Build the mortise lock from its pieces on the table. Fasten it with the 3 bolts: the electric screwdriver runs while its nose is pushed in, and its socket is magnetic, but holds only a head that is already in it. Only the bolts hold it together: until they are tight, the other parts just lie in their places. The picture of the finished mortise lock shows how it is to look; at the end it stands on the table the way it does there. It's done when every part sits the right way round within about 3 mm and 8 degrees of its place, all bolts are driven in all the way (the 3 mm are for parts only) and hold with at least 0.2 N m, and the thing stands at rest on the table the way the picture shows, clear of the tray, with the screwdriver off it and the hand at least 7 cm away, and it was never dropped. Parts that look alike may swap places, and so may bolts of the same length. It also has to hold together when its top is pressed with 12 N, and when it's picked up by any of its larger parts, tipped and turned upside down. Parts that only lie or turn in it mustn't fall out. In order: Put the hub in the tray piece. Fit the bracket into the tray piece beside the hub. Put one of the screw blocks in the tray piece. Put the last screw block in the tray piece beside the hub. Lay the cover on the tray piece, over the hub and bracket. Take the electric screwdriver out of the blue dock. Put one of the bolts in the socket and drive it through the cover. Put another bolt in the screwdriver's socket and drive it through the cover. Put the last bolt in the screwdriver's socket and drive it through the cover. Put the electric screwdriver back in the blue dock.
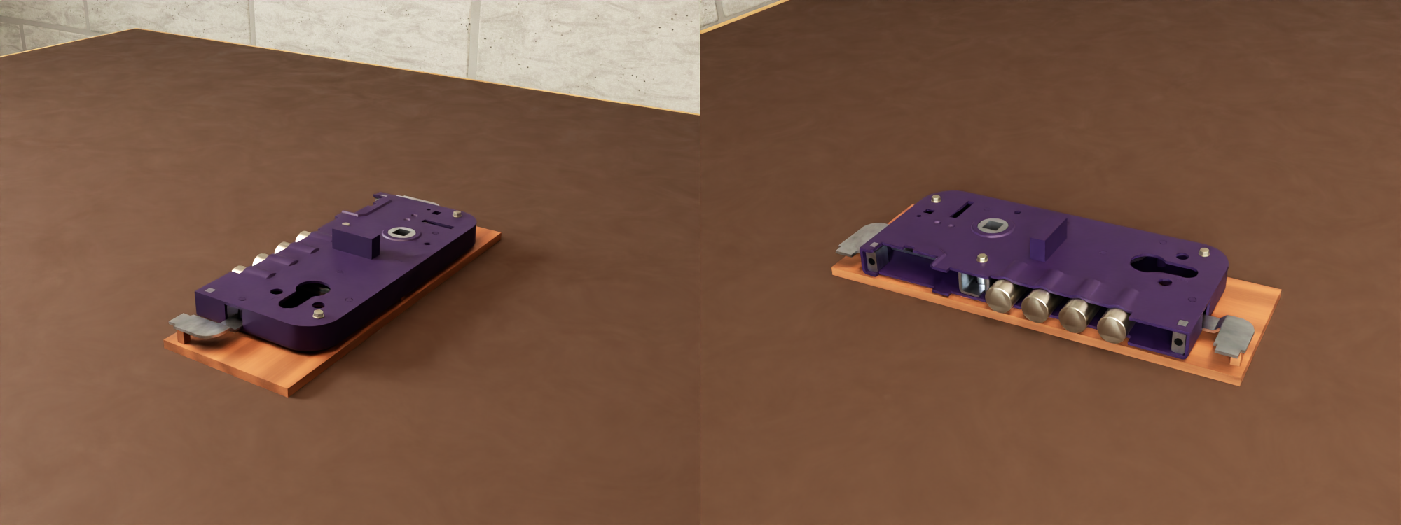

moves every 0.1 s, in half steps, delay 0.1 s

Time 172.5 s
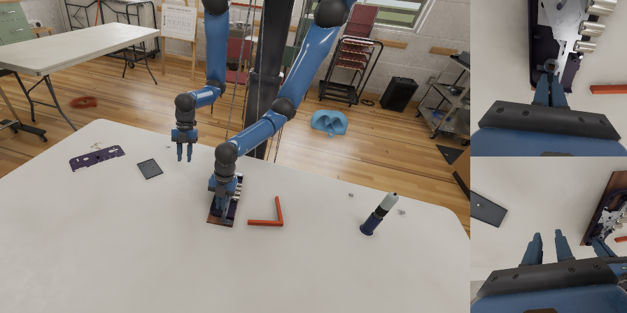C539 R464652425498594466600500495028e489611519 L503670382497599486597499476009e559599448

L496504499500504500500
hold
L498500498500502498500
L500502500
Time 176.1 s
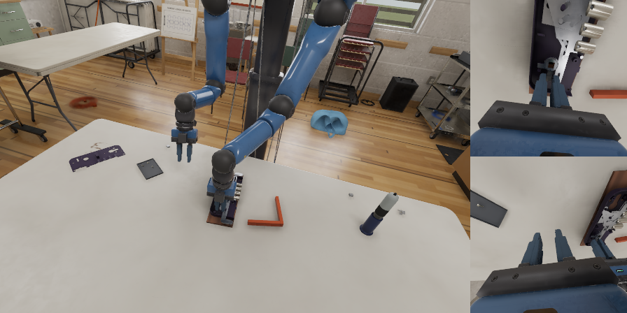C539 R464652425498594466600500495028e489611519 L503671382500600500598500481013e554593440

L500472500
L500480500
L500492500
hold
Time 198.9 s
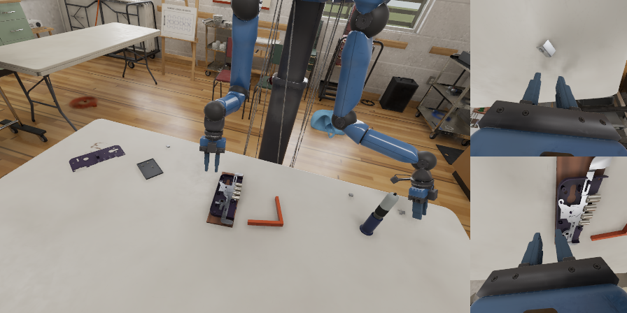C539 R492652412498594466600500495028e518611507 L701671382523589461584502555032e629610459

L485500510492536497500
L485502510490536497500
L483500510490536497500
L483500510492536497500
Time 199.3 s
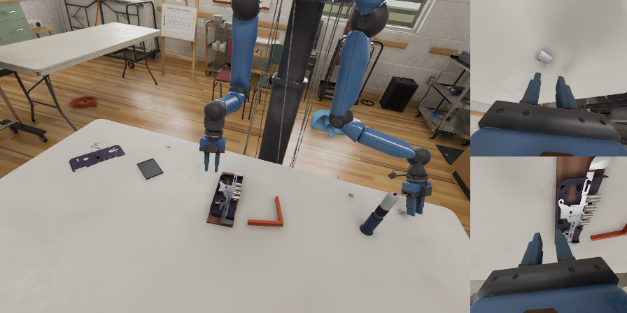C539 R492652412498594466600500495028e518611507 L697671385512585449596503526032e627610462

L483500512492536499500
L483500512490536499500
L483502512490536497500
L483502512492534497500
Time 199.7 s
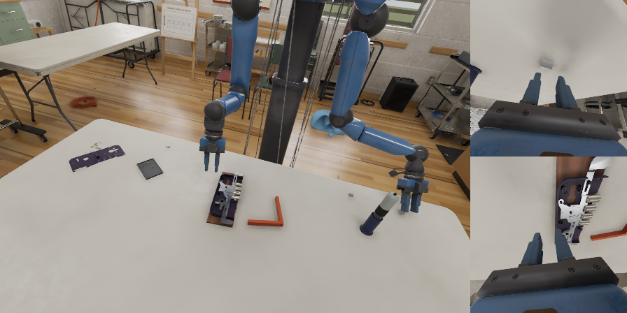C539 R492652412498594466600500495028e518611507 L694671387497581441600502498032e628610463

L485502510492530497500
L491500507494520499500
hold
L498500500500502500500
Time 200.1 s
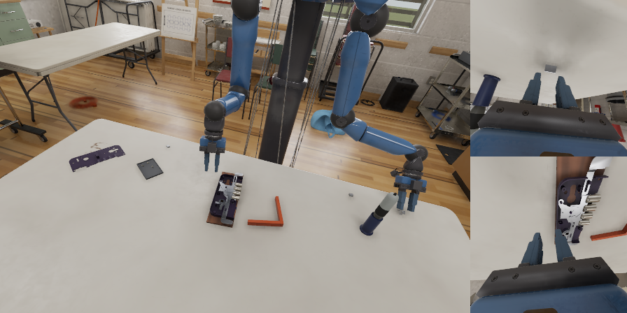C539 R492652412498594466600500495028e518611507 L691671389488578438598500480032e629610463

hold
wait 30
L500502498
L499508492
L500514488502498500500
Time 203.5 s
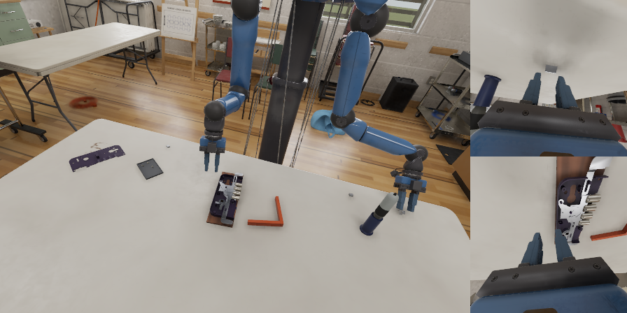C539 R492652412498594466600500495028e518611507 L691671389487578438598500479032e630610462

L501514490
L499510494
L499506496
L499504496
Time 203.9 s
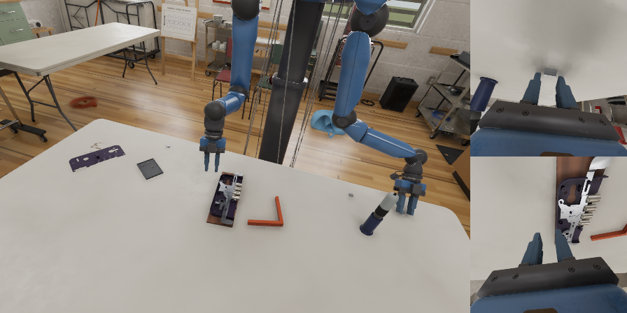C539 R492652412498594466600500495028e518611507 L691674387488578439598500480032e631610461

hold
hold
L500500500500500500494
hold
hold
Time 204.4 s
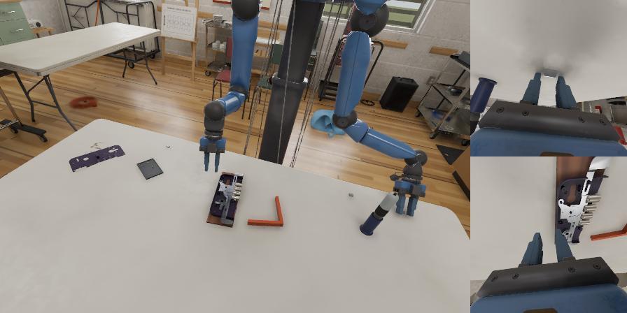C539 R492652412498594466600500495028e518611507 L691675386488578439598500480032e631610461

L500498500500500500494
hold
L500500500500500500494
hold
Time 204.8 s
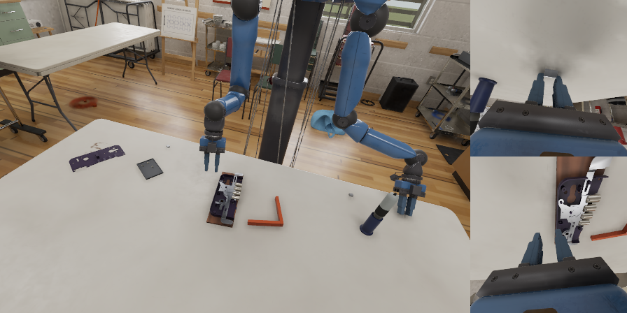C539 R492652412498594466600500495028e518611507 L691675386488578439598500480021e631610461

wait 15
R500500500500500500494
R506500497497492504500 L498488502
R513500494493482511500 L498468502
R517500494490474513500 L484460502501500506500
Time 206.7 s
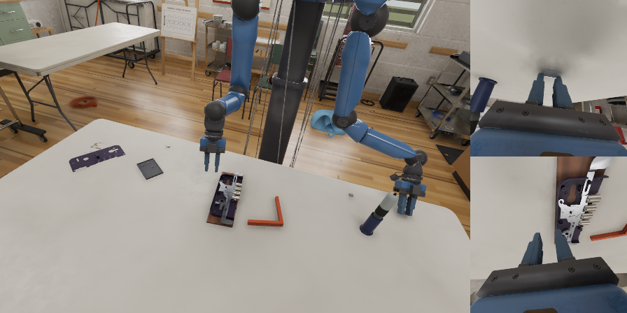C539 R493652412498594465600501497028e518611507 L691674386488578439598500480021e631610461

R519500492488470516494 L462464499504500514500
R521500491486470516500 L433472498509498521500
R521500491486470516494 L409476500512498529500
R521502491486470516500 L395478499512498533500
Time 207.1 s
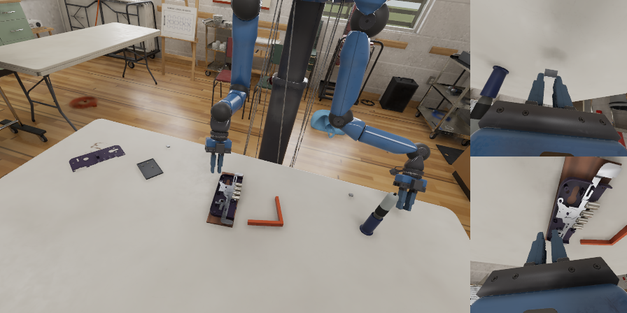C539 R497652410495590456597514518016e519610512 L682666386481579442598510482021e626610463

R521502491488470516500 L393478498514498534500
R521500493488470516500 L393480498518498532500
R523500491486470516500 L391482498520498532500
R525500491486468516500 L391484498522498529500
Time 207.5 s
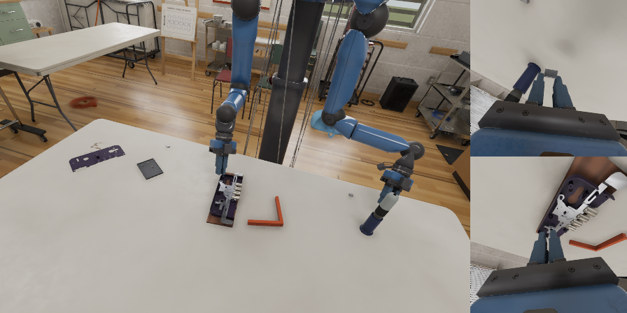C539 R501652408496585447588528537009e519609518 L659662386464579451593534487021e620611467

R523500493488468516500 L393486498524500529500
R523500493488470518500 L395486499526500527500
R523502493486470516500 L397488501529498522500
R523500493486470516500 L398490503531498520500
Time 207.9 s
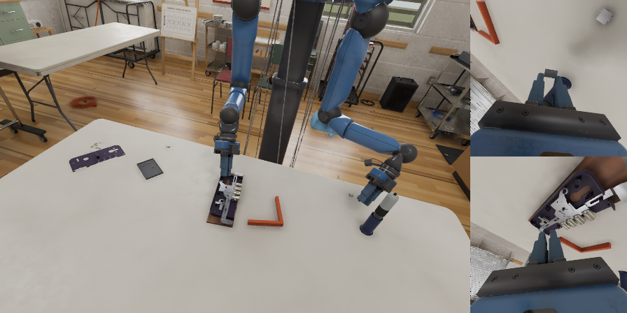C539 R507653407499579438573543554009e519609522 L635658386448578465584554496021e617611470

R523500491488470516500 L396492503531498520500
R525500491488470516500 L396494503533498518500
R523500493488470516500 L397496501534498514500
R525502493488470516500 L399500499536500510500
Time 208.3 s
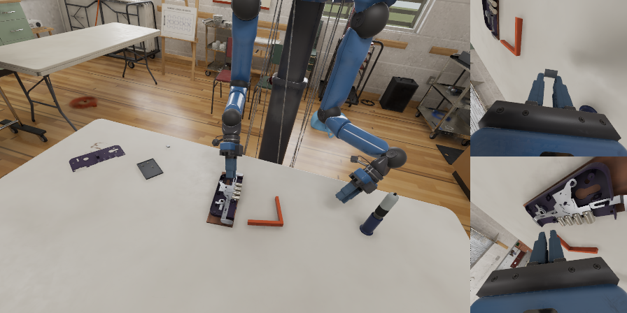C539 R512653404505573431553557563009e519608524 L612657387438577483576564513021e618611471

R525502493486470516500 L401504499536500510500
R525502493486470516500 L403504498535498508500
R523500493488470516500 L403502500537498503500
R524500495488468518500 L403504500536500501500
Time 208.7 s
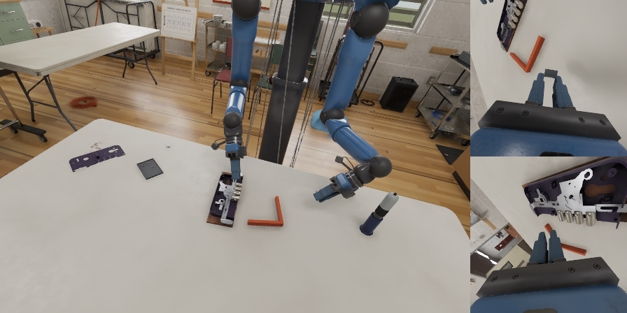C539 R517653403511567427533567567009e518608525 L593657387434575501572563528021e619611465

R526500495488468516500 L403510500536500499500
R528500494488470516500 L403512500536498495500
R526500495486470516500 L403510500535498493500
R526502495486470516500 L403510500535500491500
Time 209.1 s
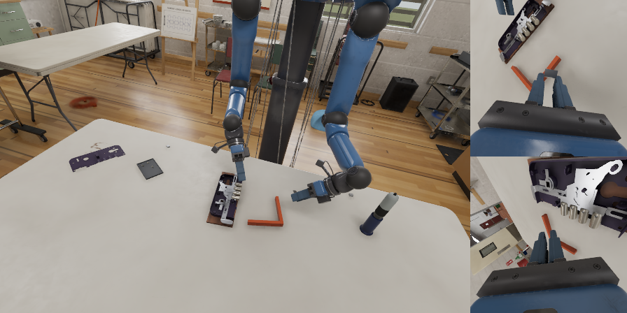C539 R523653401522562425505577564009e518608525 L569659388435573523573550547021e617609453

R526502495488470516500 L407512500533500488500
R526502495488468516500 L411514499530500486500
R524502495488468516500 L413514501530500486500
R522502495488470518500 L428510501525500489500
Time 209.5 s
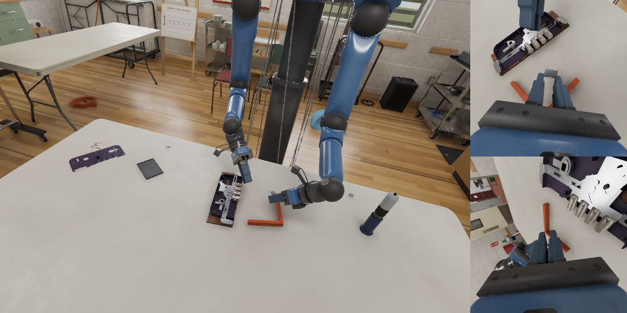C539 R529654400532558425481582554009e518608523 L549662389442570542577529557021e608605438

R520502495488470518500 L449508498517500492500
R523504493490474513500 L473504497509500495500
R527508489491482509500 L492500499
R526510483495488505500
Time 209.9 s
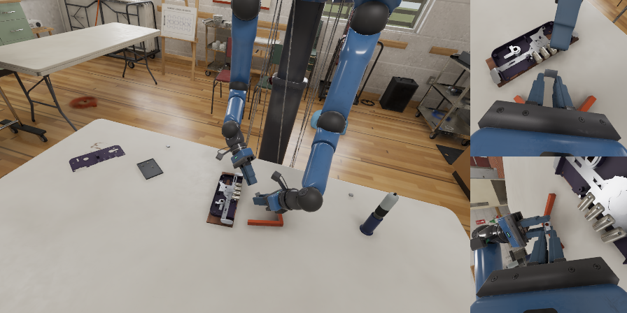C539 R533655398542556428460582541009e518609519 L537664389447567552578515560021e600598427

R522514479
R514512482
hold
hold
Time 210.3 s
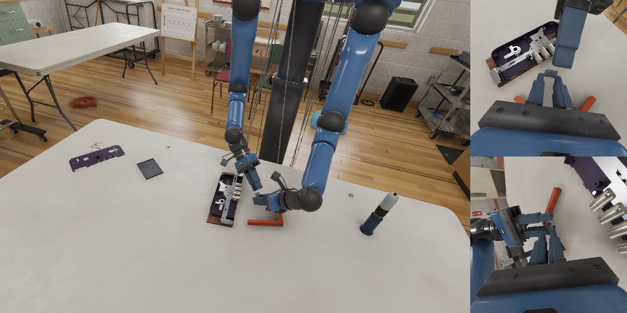C539 R538657394544555429456582537009e517610515 L537664389447567552578515560021e600598427

hold
hold
R500500500
hold
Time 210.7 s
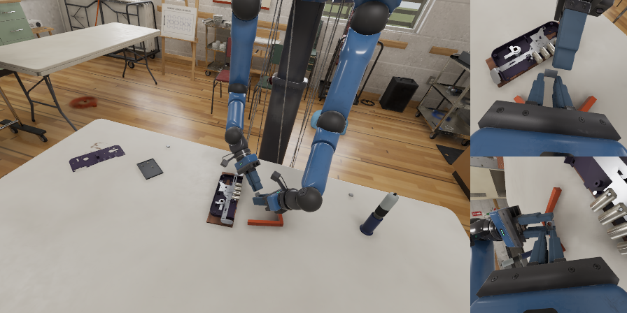C539 R538657394544555429456582537009e517610515 L537664389447567552578515560021e600598427

hold
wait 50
R502500498
R505502491502500502500
R509504489504498501500
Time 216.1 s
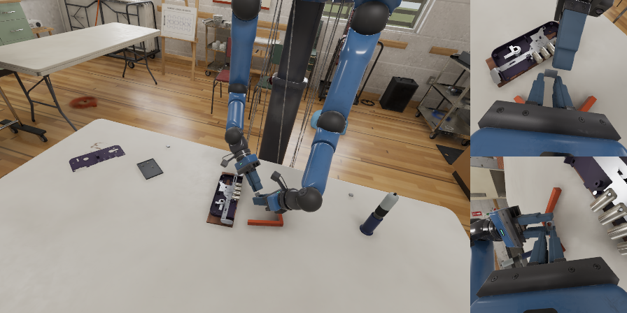C539 R538658394544555429456582537009e517610514 L537664389447567552578515560021e600598427

R509504489
R507504493
hold
R500500500
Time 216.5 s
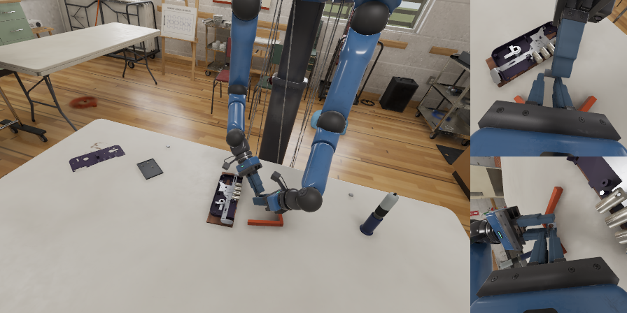C539 R540658392544557431455581538009e516610511 L537664389447567552578515560021e600598427

R498500500500500500491
R500500500
hold
hold
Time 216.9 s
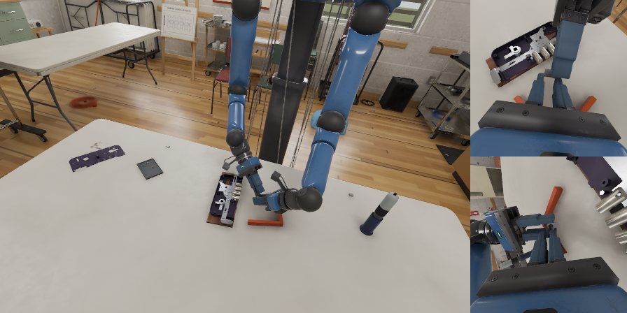C539 R540659392544557431455581538009e516610511 L537664389447567552578515560021e600598427

hold
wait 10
L500500500500500500515
L500500500500500500508
hold
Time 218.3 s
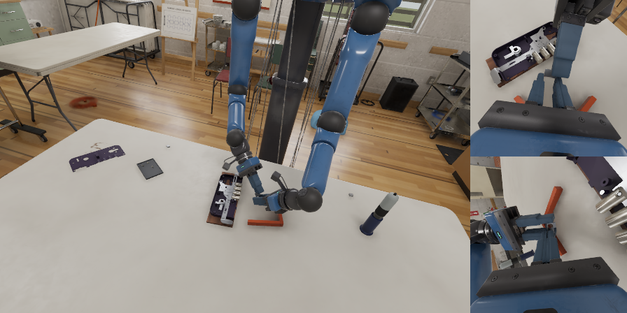C539 R540659392544557431456581538000e516610511 L537664389447567552578515560021e600598427

hold
hold
hold
L500498500
L505492495
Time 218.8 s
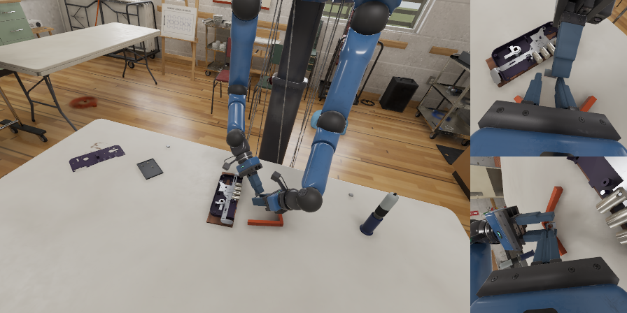C539 R540659392544557431455581538000e516610511 L537664389447567552578515560029e600598427

L511488491
L513486488
L509488489
hold
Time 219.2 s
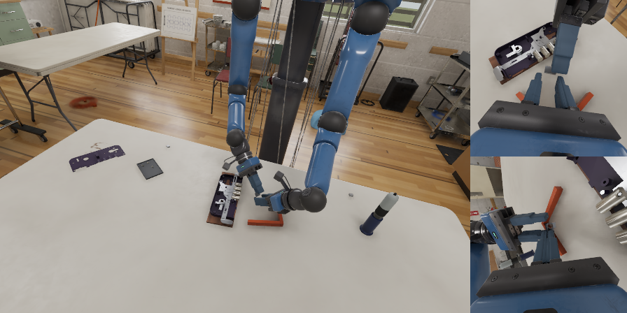C539 R540659392544557431455581538000e516610511 L539662387447567552578515560029e600598426

L502498500
hold
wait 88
R498500500502502500500 L500498500
R492502499510508501500 L507490493
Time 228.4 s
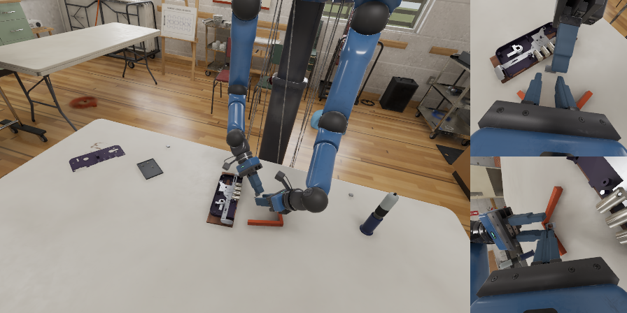C539 R540659392544557431456581538000e516610511 L540661386447567552578515560029e601598426

R485502496519516504500 L518482486
R481504494525522503500 L536480483
R479506495529524502500 L553482485
R479506495529524504500 L547488492
